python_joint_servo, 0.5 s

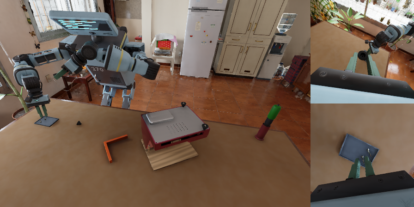R joints 109 50 -89 107 -104 73 21, 530 -225 40, 17 12 -98, 60 -80 0, 15. L joints 123 36 -69 102 -79 56 -5, 549 8 343, 26 -78 -57, -95 -31 0, 28. Torso joints 355. Base. Camera 1137 600 649, -82 -15 -55, -20 98 3
right.servo_j([1.901, 0.881, -1.551, 1.863, -1.812, 1.281, 0.363])
right.gripper.move(0.015)
left.servo_j([2.147, 0.625, -1.212, 1.779, -1.385, 0.971, -0.082])
left.gripper.move(0.028)
torso.move(0.355)
base.move(0.000, 0.000, 0.000)

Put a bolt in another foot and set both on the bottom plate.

right.servo_j([1.866, 0.847, -1.563, 1.816, -1.843, 1.248, 0.358])
left.gripper.move(0.000)
